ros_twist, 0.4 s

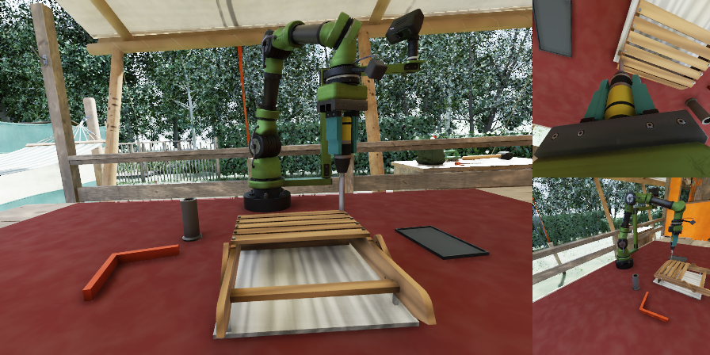R 346 176 215, 0 0 -100, 55 -83 0, 34. Camera 864 39 243, -99 -4 -16, -4 100 -5

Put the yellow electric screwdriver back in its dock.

twist: {linear: {x: 0.026, y: -0.036, z: 0.009}, angular: {x: 0.27, y: 0.19, z: 0.00}}
gripper: {position: 0.024}
